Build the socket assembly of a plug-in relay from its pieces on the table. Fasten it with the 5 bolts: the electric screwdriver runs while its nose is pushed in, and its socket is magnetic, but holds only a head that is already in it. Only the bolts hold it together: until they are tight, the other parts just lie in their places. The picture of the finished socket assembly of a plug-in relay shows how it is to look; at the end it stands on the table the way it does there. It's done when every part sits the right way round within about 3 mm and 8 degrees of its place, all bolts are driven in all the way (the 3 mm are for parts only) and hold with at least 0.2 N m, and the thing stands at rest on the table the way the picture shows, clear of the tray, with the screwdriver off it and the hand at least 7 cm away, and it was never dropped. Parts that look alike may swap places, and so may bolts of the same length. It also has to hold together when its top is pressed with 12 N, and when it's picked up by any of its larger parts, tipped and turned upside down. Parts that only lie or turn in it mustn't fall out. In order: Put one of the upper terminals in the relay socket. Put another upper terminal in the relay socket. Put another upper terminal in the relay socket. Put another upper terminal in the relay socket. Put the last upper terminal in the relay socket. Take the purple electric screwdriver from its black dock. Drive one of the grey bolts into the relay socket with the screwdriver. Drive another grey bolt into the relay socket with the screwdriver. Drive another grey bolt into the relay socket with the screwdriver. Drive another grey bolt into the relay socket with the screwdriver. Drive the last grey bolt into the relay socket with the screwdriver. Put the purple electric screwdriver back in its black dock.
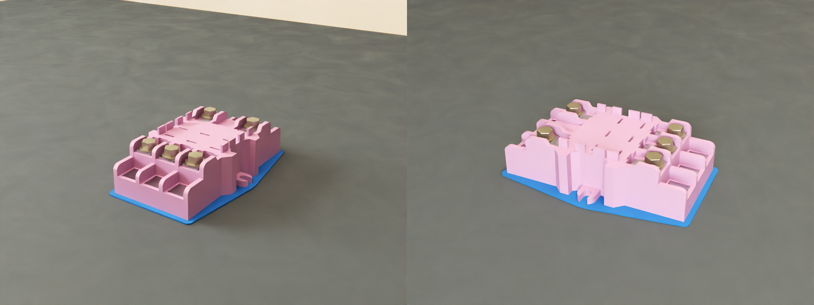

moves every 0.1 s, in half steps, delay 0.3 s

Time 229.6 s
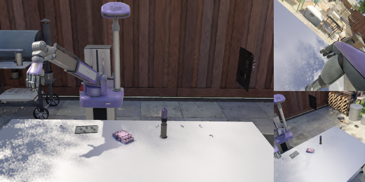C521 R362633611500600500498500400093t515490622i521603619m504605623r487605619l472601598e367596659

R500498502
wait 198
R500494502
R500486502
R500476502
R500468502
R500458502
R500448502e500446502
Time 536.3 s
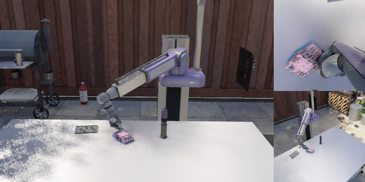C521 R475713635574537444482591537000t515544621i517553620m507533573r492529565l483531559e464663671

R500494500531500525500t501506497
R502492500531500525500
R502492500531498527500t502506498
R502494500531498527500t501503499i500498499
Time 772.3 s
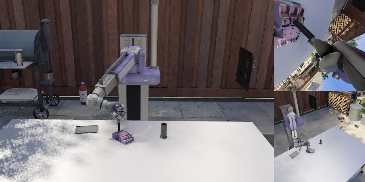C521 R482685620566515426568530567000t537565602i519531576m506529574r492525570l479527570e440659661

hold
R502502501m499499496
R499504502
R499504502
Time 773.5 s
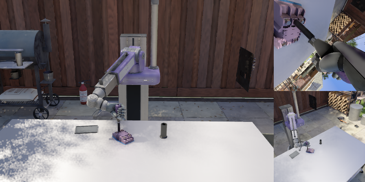C521 R482686620566515426568530567000t537565602i519531576m505529574r492525570l479527570e440660660

R500504500
R500504500
hold
R500504500
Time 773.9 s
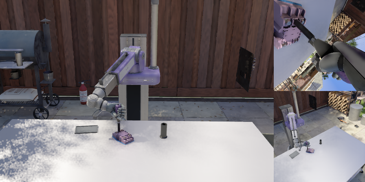C521 R482686620566515426568530567000t537565602i519531576m506529574r492525570l479527570e440660661

hold
R498504499i501500481r500503481l504500481
hold
R500506500
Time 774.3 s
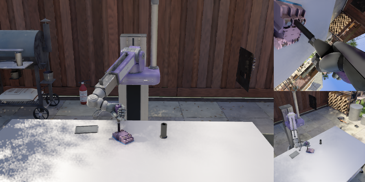C521 R482687620566515426568530567000t536565602i519531576m506529574r491525570l479527570e441660661

hold
hold
Rt497508495
Rr501503481
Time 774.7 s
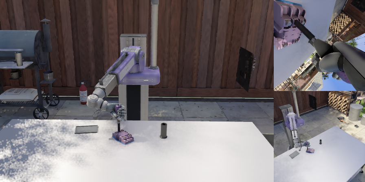C521 R482687620566515426568530567000t536565602i519531576m506529574r491525570l479527570e440661660

Rm500499495
hold
hold
R499506502
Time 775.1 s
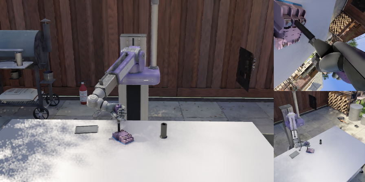C521 R482687620566516426568530567000t536565602i519531576m506529574r492525570l479527570e441661660

hold
hold
Rr500503481
Rt498508495
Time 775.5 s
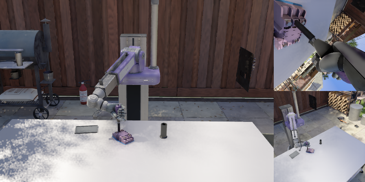C521 R482687620566515426568530567000t536565602i519531576m506529574r492526570l479527570e441661661

hold
hold
Ri500500481
hold
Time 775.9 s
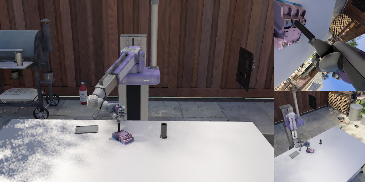C521 R482687620566515426568530567000t536565602i519531576m506529574r492525570l479527570e441661661

Rm500499496
hold
hold
hold
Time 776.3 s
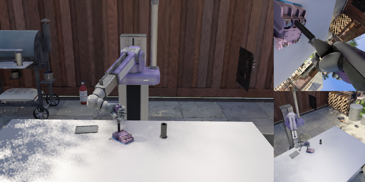C521 R482687620566515426568530567000t537565602i519531576m506529574r492525570l479527570e441661661

R497502500r499503481
R496498502
R495494504
R497492505
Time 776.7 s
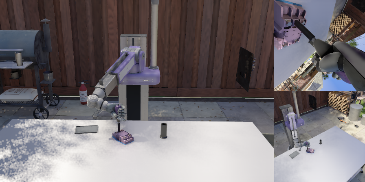C521 R482687620566515426568530567000t537565602i519531576m505529574r492525570l479527570e441661661

R498490503
R498488503i501500481
R499482504r500503481
R499482504
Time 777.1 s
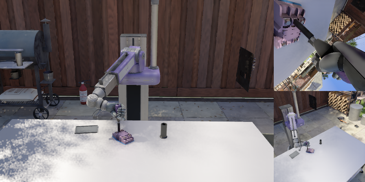C521 R481686620566514426568530567000t537565602i519531576m505529574r491525570l479527570e440660661

R499482502m500500495l503500481
R499484502
R499482502
R499484502
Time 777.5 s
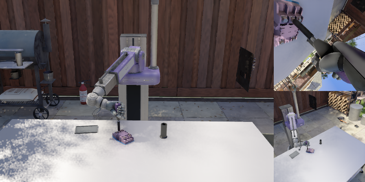C521 R481683620566514426568530567000t537565602i519531576m505529574r492525570l479527570e440658662

R500488500
Ri500500481r500503481
Rm500500496
hold
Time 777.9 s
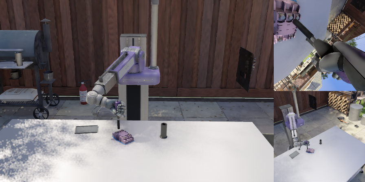C521 R481680620566514426568530567000t537565602i519531576m505529574r492525570l479527570e440656662

Rl504500481
hold
hold
hold
hold
hold
hold
hold
Rt497508495
hold
hold
Rm501499496
hold
hold
Rl503500481
Rm500499496
hold
hold
hold
hold
hold
Rm499500495
hold
hold
hold
hold
Rr501503481
Rm501499496
Rl504500481
hold
hold
Rr500503481
hold
Rm500500496
hold
Rr499502481
hold
hold
hold
hold
hold
hold
Rl503500482
hold
Ri501500480
hold
Rr500503482
hold
hold
hold
hold
hold
hold
Ri500500480
hold
Rl504500481
Rr501503481
hold
Rm499499496
hold
hold
Rr500503481
hold
Rm501499496
hold
Rr499503481l503500481
hold
hold
Rm500500495
hold
hold
hold
hold
hold
hold
hold
Rr500503482
hold
Rm500500496
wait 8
Rm500499496
Rl504500481
hold
hold
hold
hold
Rr501503481
hold
hold
hold
hold
Rr500503481
R500496503
R500492503
R506486502
R523480502502496501500r499503482l503500482
R546476501502494501500
R573474501502490501500
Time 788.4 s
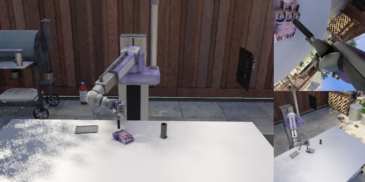C521 R481680620566514426568530567000t537565602i519531576m505529574r492525570l480527570e440655662

R592474499499488502500
R599474502499486502500m501500496
R600474505500486500500
R600478505500484500500
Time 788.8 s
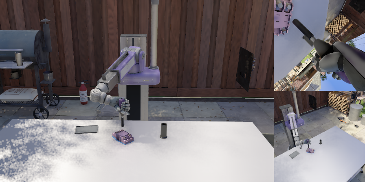C521 R490676620569514429566530569000t537565602i519531576m505529574r491525570l479527570e447651660

R600484505500484500500
R603484505502486501500
R606480507502486501500
R609474506500484500500m500500496
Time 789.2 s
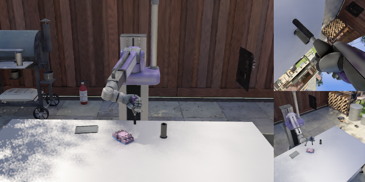C521 R511671621575514436558530575000t537565602i519531576m506529574r491525570l479527570e463648657

R608472504500484500500r500503481
R604474503500486500500
R594480503500488500500
R573490505500490500500m499500496
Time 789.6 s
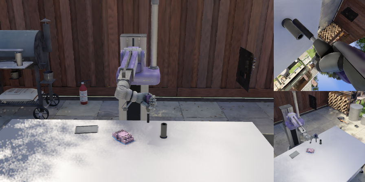C521 R532668622581514444550530581000t537565602i519531576m506529574r491525570l479527570e481645653

R551498504500492500500
R524504505
R508506503
Rm500499496l504500481
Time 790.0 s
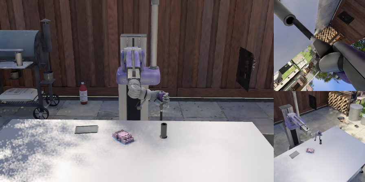C521 R552665622586514451543530585000t537565602i519531576m506529574r492525570l479527570e496642649

hold
R499496502500498503500
Rm501499496
hold
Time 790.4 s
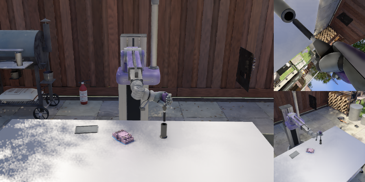C521 R555666622587514452542530586000t537565602i519531576m505529574r492525570l479527570e499643648

R498496503
hold
hold
hold
Rr501503482
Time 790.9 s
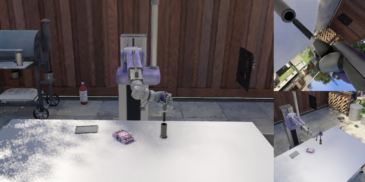C521 R555666623587515453541531586000t537565602i519531576m506529574r492525570l480527570e500643648

hold
Rm500500495
Rl503500482
hold
Rr500503481
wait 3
Rr499503482
hold
Rm500500496
hold
hold
R499498502
R497504500
R497508500
R499508502
R500508503r500503481
R499508502m500499496
R498510499l504500481
